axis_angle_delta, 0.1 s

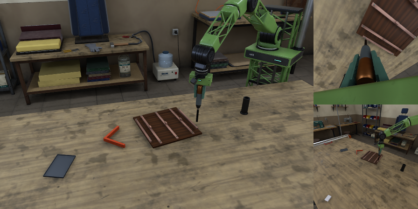R 1089 49 199, 0 -1 -100, 36 -93 1, 30. Base. Camera 2155 711 874, -64 -58 -50, -67 74 -1

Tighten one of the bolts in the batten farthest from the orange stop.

position: 0.2 0.1 0.1; gripper: 2.0
base: 0.0 0.0 0.0
